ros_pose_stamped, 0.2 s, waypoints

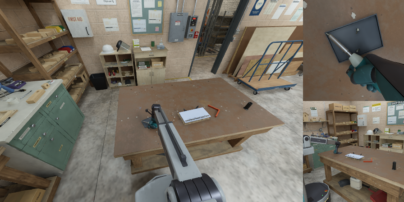R 560 76 21, -69 56 -47, 28 -39 -88, 0, tips 36 65 102, 19 31 74, 5 28 74, -9 26 68, -20 27 68. Base. Camera 36 155 872, 73 -13 -67, -18 -98 0
pose: {position: {x: 0.5604, y: 0.0762, z: 0.0209}, orientation: {x: -0.796, y: -0.319, z: 0.251, w: 0.449}}
gripper: {position: 0.0000}
thumb: {thumb_x: 0.0359, thumb_y: 0.0653, thumb_z: 0.1017}
index: {index_x: 0.0193, index_y: 0.0313, index_z: 0.0736}
middle: {middle_x: 0.0054, middle_y: 0.0284, middle_z: 0.0739}
ring: {ring_x: -0.0089, ring_y: 0.0259, ring_z: 0.0683}
little: {little_x: -0.0201, little_y: 0.0274, little_z: 0.0677}
base: {forward: 0.0000, left: 0.0000, turn_left: 0.000}

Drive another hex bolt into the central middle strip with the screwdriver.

pose: {position: {x: 0.5585, y: 0.0755, z: 0.0219}, orientation: {x: -0.795, y: -0.321, z: 0.262, w: 0.443}}
thumb: {thumb_x: 0.0339, thumb_y: 0.0684, thumb_z: 0.1006}
index: {index_x: 0.0197, index_y: 0.0305, index_z: 0.0684}
middle: {middle_x: 0.0054, middle_y: 0.0287, middle_z: 0.0734}
ring: {ring_x: -0.0089, ring_y: 0.0259, ring_z: 0.0623}
little: {little_x: -0.0173, little_y: 0.0274, little_z: 0.0516}
